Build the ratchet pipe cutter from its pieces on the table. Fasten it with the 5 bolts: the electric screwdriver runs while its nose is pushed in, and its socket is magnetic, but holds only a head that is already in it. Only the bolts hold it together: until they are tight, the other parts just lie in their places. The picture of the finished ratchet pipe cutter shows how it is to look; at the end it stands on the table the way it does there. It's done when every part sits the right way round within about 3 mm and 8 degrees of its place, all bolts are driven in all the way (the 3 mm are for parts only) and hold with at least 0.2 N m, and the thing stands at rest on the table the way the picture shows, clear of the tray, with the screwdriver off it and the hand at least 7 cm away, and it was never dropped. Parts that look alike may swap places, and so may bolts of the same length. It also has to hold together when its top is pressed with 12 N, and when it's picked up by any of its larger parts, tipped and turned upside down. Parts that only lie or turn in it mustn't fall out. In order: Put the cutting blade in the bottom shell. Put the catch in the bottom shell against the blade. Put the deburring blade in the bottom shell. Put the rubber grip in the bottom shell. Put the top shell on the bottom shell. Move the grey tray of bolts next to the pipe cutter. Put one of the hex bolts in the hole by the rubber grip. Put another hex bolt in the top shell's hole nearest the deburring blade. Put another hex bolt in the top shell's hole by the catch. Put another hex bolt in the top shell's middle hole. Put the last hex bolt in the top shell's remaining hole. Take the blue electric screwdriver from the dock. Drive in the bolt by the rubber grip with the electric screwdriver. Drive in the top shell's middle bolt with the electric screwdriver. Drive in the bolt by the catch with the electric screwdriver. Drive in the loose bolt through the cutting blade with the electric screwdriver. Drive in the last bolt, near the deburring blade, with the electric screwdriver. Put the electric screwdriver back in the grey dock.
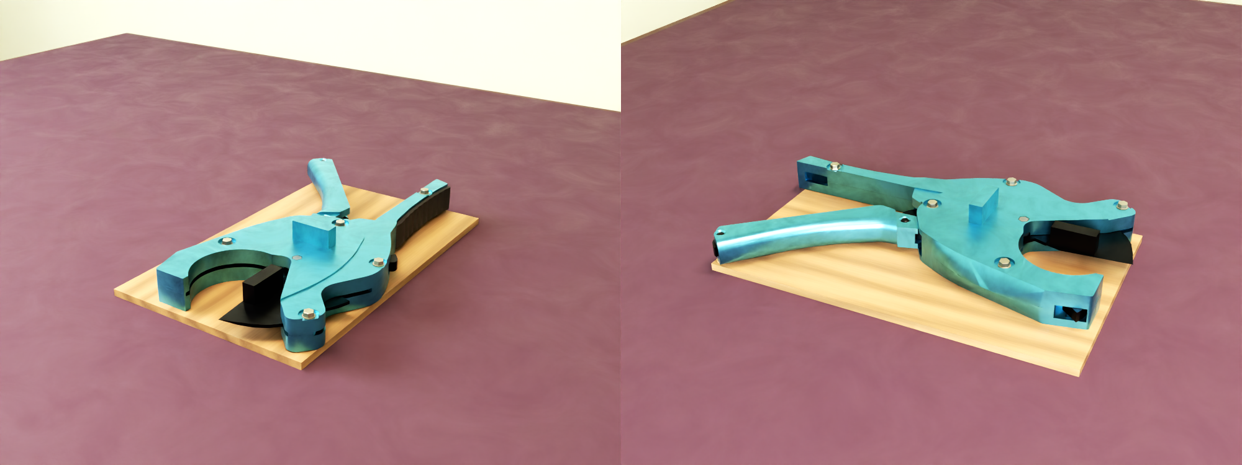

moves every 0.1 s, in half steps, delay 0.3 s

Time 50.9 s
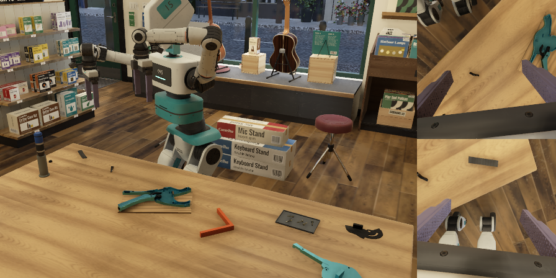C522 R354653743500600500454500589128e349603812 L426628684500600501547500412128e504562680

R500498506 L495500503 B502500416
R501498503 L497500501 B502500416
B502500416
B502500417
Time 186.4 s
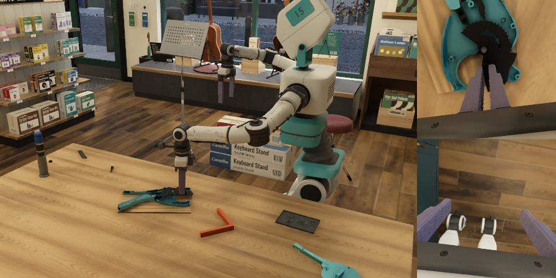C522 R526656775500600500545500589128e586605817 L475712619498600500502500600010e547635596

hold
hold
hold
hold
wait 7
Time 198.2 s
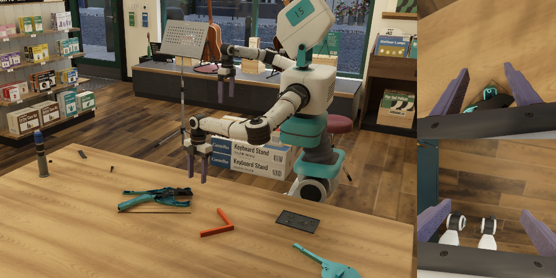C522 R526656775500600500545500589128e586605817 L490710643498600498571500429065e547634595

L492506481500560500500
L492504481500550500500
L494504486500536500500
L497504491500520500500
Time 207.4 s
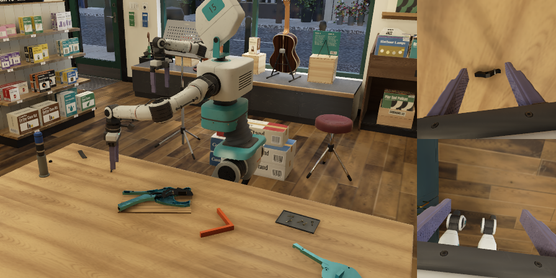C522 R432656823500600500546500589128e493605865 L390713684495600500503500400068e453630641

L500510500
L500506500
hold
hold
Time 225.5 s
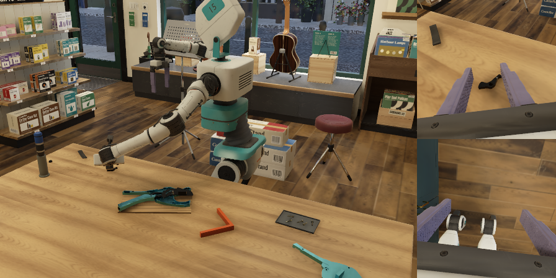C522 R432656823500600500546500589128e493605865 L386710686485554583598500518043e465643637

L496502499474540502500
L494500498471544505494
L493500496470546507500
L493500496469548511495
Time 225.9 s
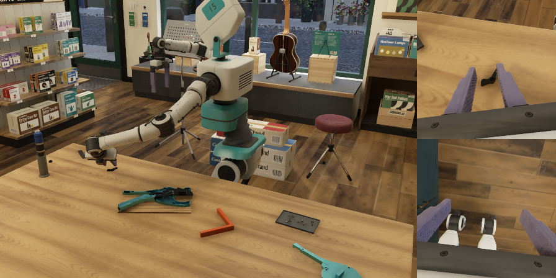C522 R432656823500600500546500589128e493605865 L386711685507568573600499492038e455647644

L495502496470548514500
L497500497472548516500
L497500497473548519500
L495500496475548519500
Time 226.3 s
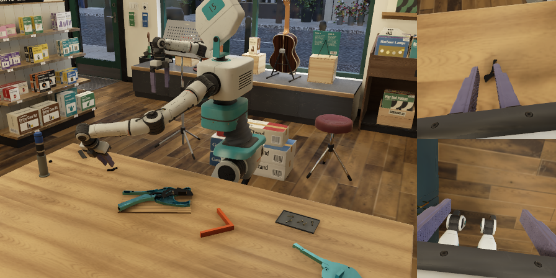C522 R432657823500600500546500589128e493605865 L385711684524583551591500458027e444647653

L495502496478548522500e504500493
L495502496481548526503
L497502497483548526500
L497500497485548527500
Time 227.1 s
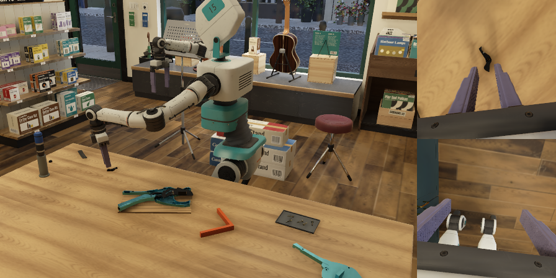C522 R432656823500600500546500589128e493605865 L383712682510599505539500408030e445643651

hold
L500500500500502500500
hold
hold
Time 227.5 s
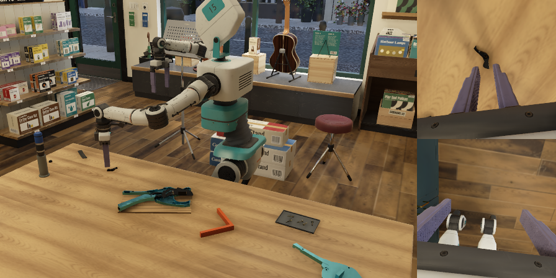C522 R432656823500600500546500589128e493605865 L383711682500600500522500402025e448639646

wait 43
L500500500500500500503
L500506500
L500516500500500500497
L499524502
L499528504
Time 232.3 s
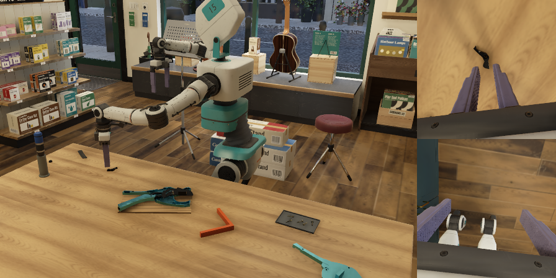C522 R432656823500600500546500589128e493605865 L383712682500600501522500402025e448639646

L499522502
L501512498499500502500
L501504498
hold
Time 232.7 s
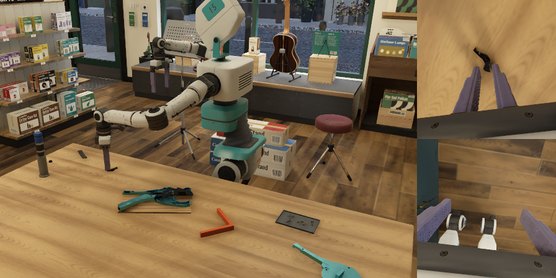C522 R432656823500600500546500589128e493605865 L382717682501600501522500402022e448640647

hold
hold
hold
hold
L500500500500500500478
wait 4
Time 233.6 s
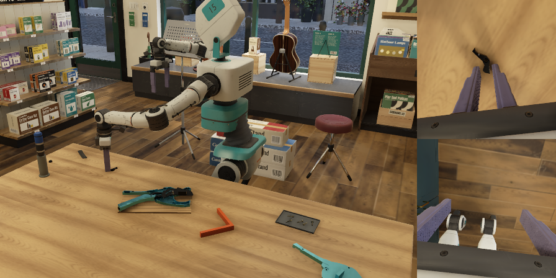C522 R432656823500600500546500589128e493605865 L383718682500600500522500402022e448641647

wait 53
L500498500
L500496500
L503490499500496500500
L506488500500488500500
L515490500500476500500
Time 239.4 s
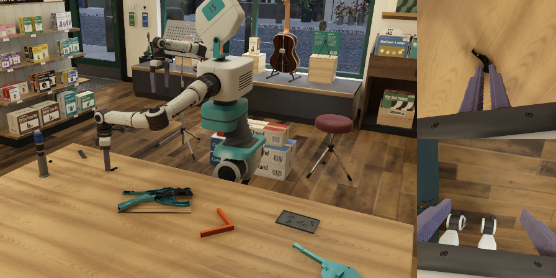C522 R432656823500600500546500589128e493605865 L383718682500600500522500402011e448641647

L521492500501462498500
L530494499501450498500
L536496499500440500500
L540496500500434500500
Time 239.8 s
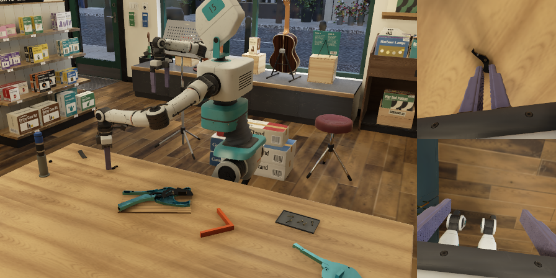C522 R432656823500600500546500589128e493605865 L384716682500600500531500405011e449639645

L539496502501434498500
L537498501501434498500
L534498498500432500500
L535498496502432501500
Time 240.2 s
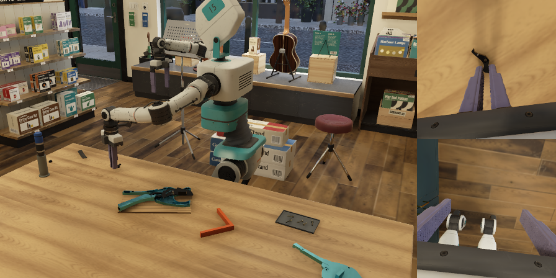C522 R432656823500600500546500589128e493605865 L391714682500600500568500427011e453632641

L535498496502434501500
L535496494501434498500
L536494493501432498500
L535496490500432500500
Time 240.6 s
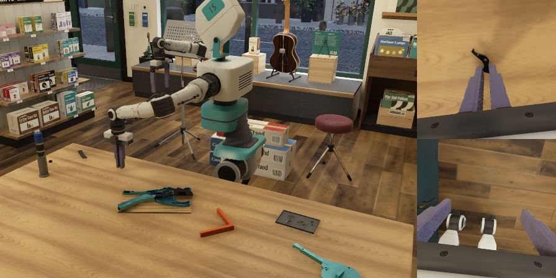C522 R432656823500600500546500589128e493605865 L399714682500600500595500469011e456623639

L534498492500434500500
L533498489501434498500
L531498487501434498500
L532498485500434500500
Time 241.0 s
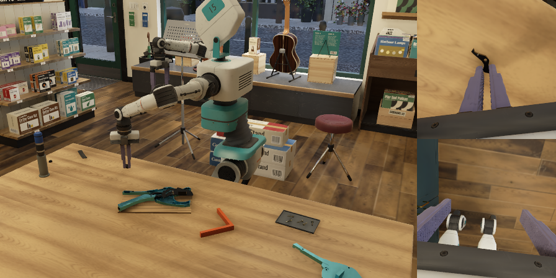C522 R432656823500600500546500589128e493605865 L407713680500600500598500519011e459612638

L533498488500432500500
L531498487500432500500
L528496486500434500500
L526494483500434500500
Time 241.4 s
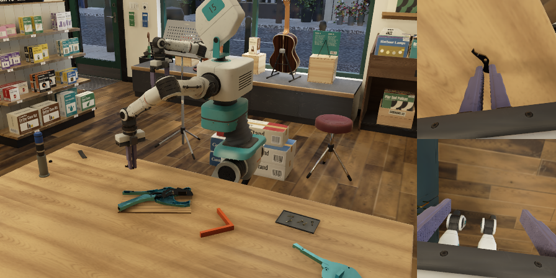C522 R432656823500600500546500589128e493605865 L414713678501600500577500564011e462604638

L528494484500434500500
L529496482500434500500
L528498479501432498500
L526500479501432498500
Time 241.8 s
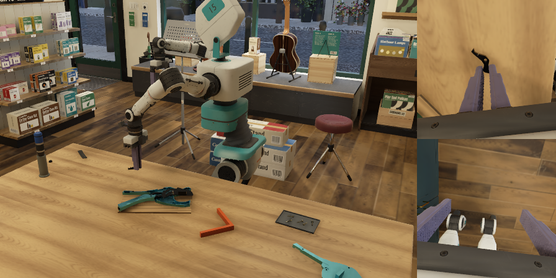C522 R432656823500600500546500589128e493605865 L421712674500600500536500593011e466596639

L526500479500434500500
L528498477498434499500
L529496476498434499500
L525498474500434500500
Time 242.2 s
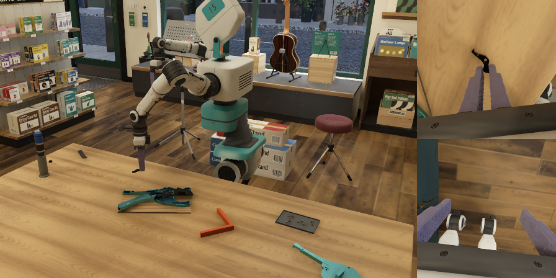C522 R432656823500600500546500589128e493605865 L426712670501600501486499599011e469590641

L523498474500434500500e518482504
L523498474500434500500
L524496472500434500500
L522496469500434500500
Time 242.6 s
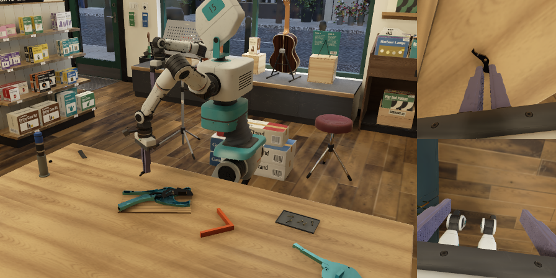C522 R432656823500600500546500589128e493605865 L432711665500600500440500580011e472584643

L521498467500434500500
L522496463499434497500
L520494462499434497500
L518494462500434500500
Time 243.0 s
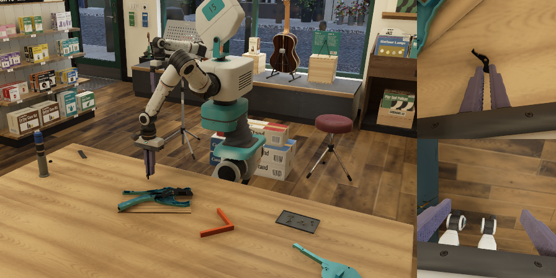C522 R432656823500600500546500589128e493605865 L437710659500600501409499541011e476580644

L520496462500434500500
L518498464500434500500e513492504
L518498464500434500500
L517496461498434499500
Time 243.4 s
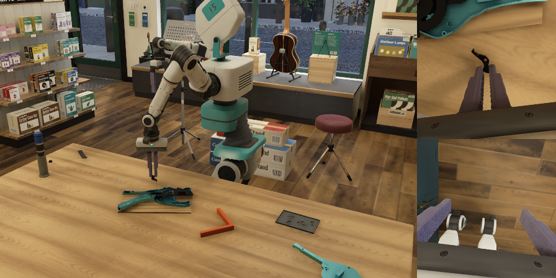C522 R432657823500600500546500589128e493605865 L442710651500600500400500491011e478576646

L517496461498434499500
L517500461500436500500
L517502461500440500500e510502495
L514502469500450500500
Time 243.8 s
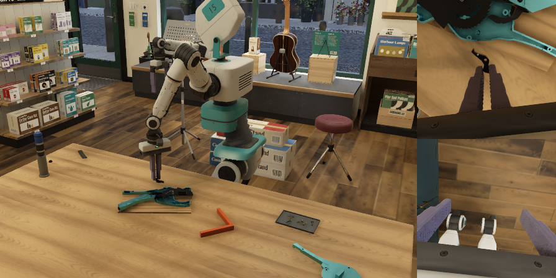C522 R432656823500600500546500589128e493605865 L445709643500600500417500444011e480575647

L510506476498464499500
L505510485498478499500
L502510492500490500500
L501508496
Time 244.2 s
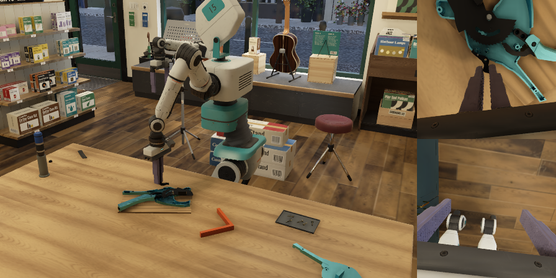C522 R432656823500600500546500589128e493605865 L449709635499600500450500413011e482575646

hold
hold
L498500499500500500500
hold
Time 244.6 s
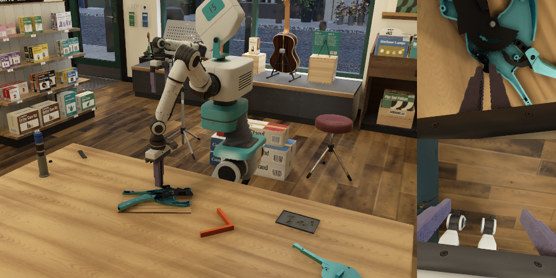C522 R432656823500600500546500589128e493605865 L450711633499600500459500409011e480576646

L500500500
hold
hold
hold
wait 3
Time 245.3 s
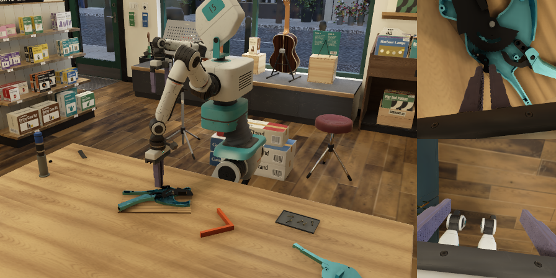C522 R432656823500600500546500589128e493605865 L450711632499600500459500409011e480576646

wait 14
L502500501500502500500
L502502501500506500500
L502502501502506501500
L504502501503506499500
hold
hold
hold
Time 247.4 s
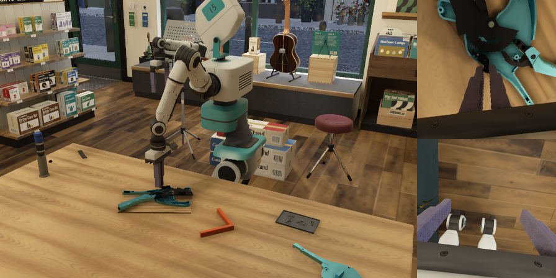C522 R432656823500600500546500589128e493605865 L450712633499600500456500410011e481576645

hold
L500500500500502500500
hold
hold
hold
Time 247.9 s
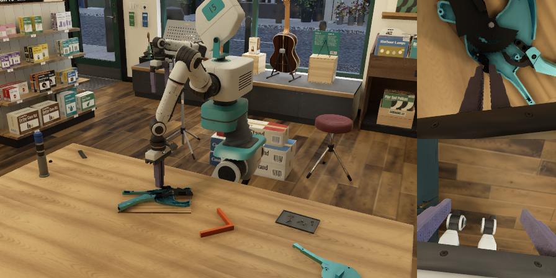C522 R432656823500600500546500589128e493605865 L450712633500600501455501411011e481577645

L501500498
hold
hold
hold
hold
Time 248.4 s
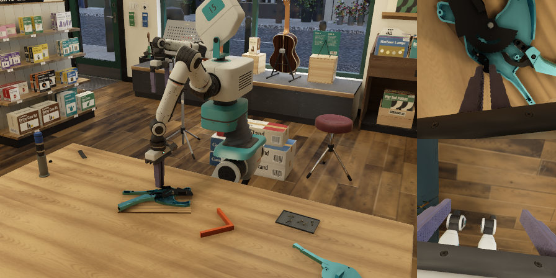C522 R432656823500600500546500589128e493605865 L450712632500600501454501411011e481577645

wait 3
L497500501
hold
hold
L500500500
hold
hold
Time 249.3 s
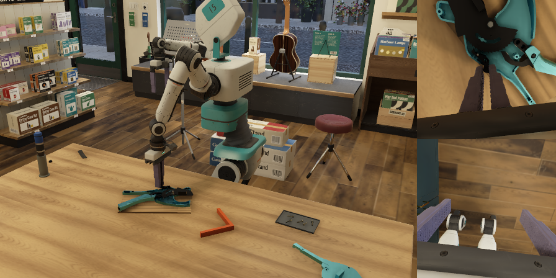C522 R432656823500600500546500589128e493605865 L450712633500600501454501411011e481577645

hold
hold
hold
R500504500 L500504500
R500510500 L500510500e501508498
R500512500 L500512500
R500508500 L500508500
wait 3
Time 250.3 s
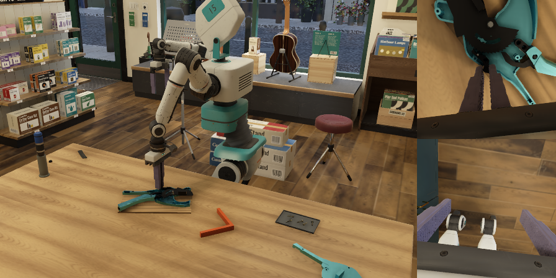C522 R432658823500600500546500589128e493607865 L450713633500600501454501411011e481578644

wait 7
L500500500500500500514
L500500500500500500506
hold
hold
hold
hold
hold
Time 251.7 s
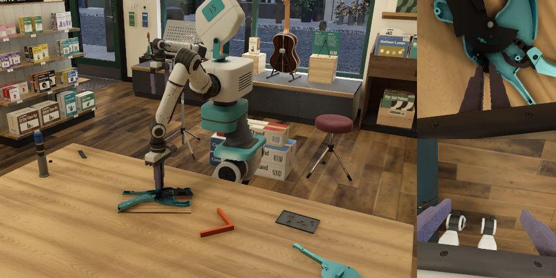C522 R432658823500600500546500589128e493607865 L450714633500600501454501411011e481579644

L499494502
L499488502
L500480500
L500474500
L502478501
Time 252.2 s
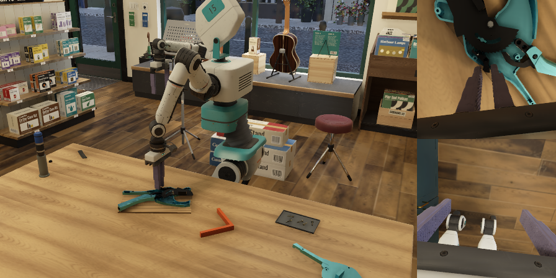C522 R432658823500600500546500589128e493607865 L450713633500600501454501411017e481578645

L502486501
hold
hold
hold
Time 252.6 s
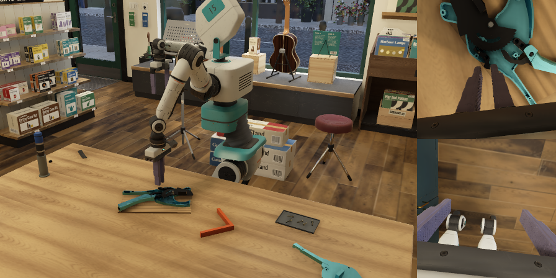C522 R432658823500600500546500589128e493607865 L450708633500600501454501411017e483575646

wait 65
L497500501500504500500
L492500504500512500504
L485500508500528500500
L477502512500544500500
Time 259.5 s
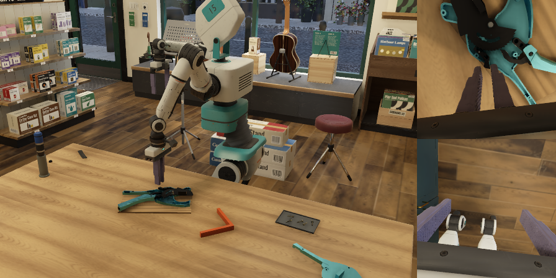C522 R432658823500600500546500589128e493607865 L450708633500600501454501411017e484575647

L470502514500554500500e499514489
L465500516500562500500
L462500519500566500500
L462502521500568500500
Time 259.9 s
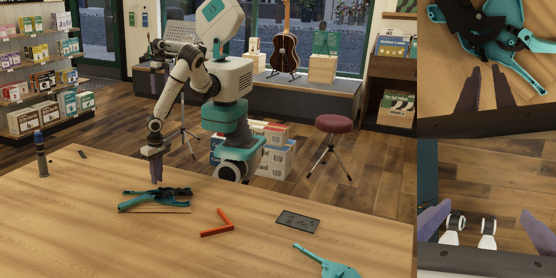C522 R432658823500600500546500589128e493607865 L446708635500600501433501425021e483576646

L462502519499568502500e497522484
L462500519499568502504
L462500519500566500500
L464502520500566500500
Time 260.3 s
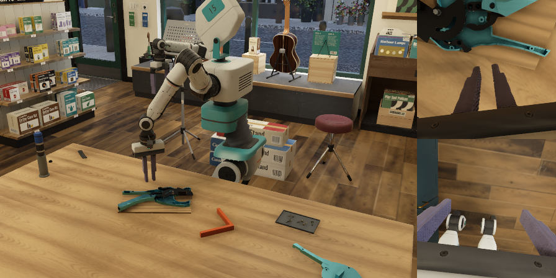C522 R432658823500600500546500589128e493607865 L438708639501600501406501467021e482580643

L467502519500568500500
L469500518500568500500
L468500515500566500500e495528488
L468502515502566501500
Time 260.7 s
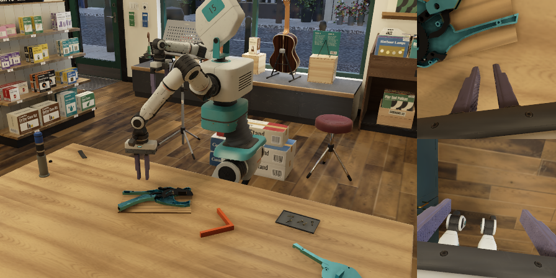C522 R432659823500600500546500589128e493607865 L430709643501600500402501517025e480585640

L467504517501568503500
L465504516499568502504
L464502520500568500500
L465502518500566500500
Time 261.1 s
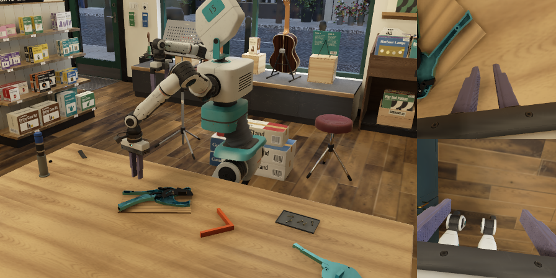C522 R432658823500600500546500589128e493607865 L423709647501600501423500563025e478591638

L464502520500566500500
L464500522500568500500
L464502522500568500500
L463504518499568502500
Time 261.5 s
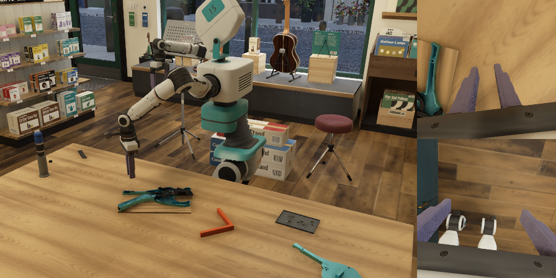C522 R432658823500600500546500589128e493607865 L416709651501600500464500593029e474596636

L463504518502568501500
L465502518500566500500
L465502518500566500500
L463502518500568500500
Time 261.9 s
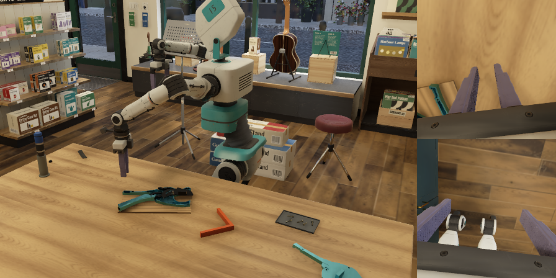C522 R432658823500600500546500589128e493607865 L408710655501600500515500599029e469603636

L462502519499568502500
L466502521499568502500
L466500521500568500500
L464500520500568500500
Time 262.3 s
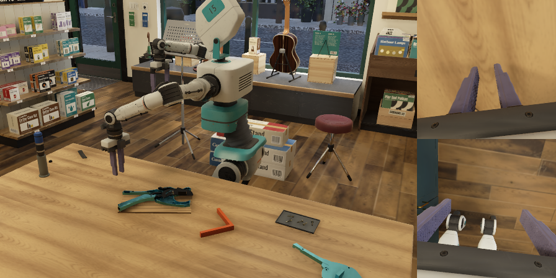C522 R432658823500600500546500589128e493607865 L400710659501600500561500579029e464611636

L464502520502568501500
L465502518500566500500
L465500518500566500500
L465500518500568500500
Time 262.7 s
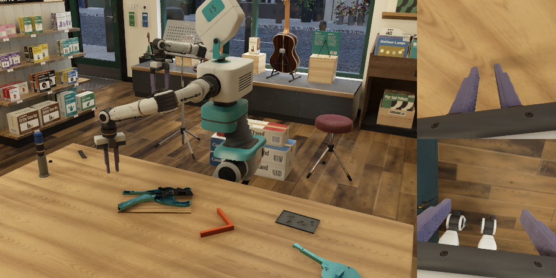C522 R432658823500600500546500589128e493607865 L392710664500600500592500538029e459619637

L465500518500568500500
L465502518500568500500e472530521
L467502519499562502500
L470500516499554502500
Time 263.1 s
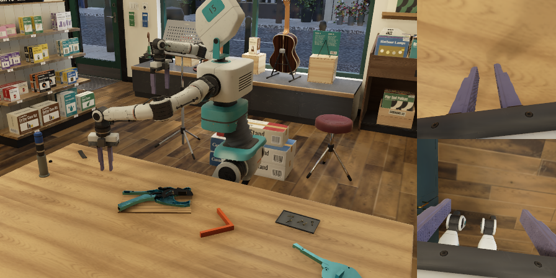C522 R432658823500600500546500589128e493607865 L385711668501600500599499489029e454628640

L480502510500540500500
L487502506500524500500
L492500504499512502500
hold
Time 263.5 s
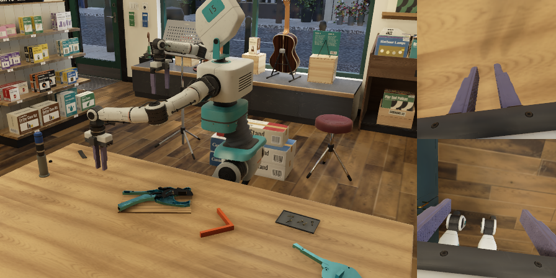C522 R432658823500600500546500589128e493607865 L378711671500600500585500447029e448634645

L500500500500500500500
hold
hold
hold
hold
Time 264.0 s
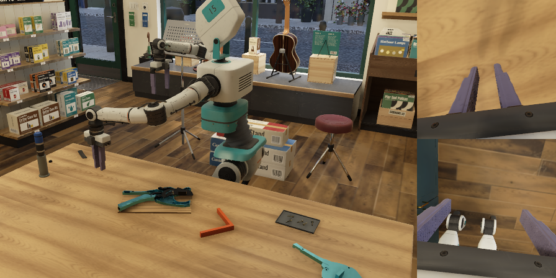C522 R432658823500600500546500589128e493607865 L377711672500600500581500441029e447635646

B505500500
B515500500
B527500500
B538500500
B547500499
R499502502 B554500499
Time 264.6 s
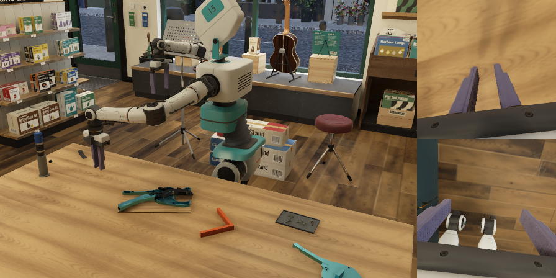C522 R430658824500600500546500589128e490607866 L375711673500600500581500441029e444635647

B560500499
B564500500
R498500499 L500500500 B566500500
B565500499
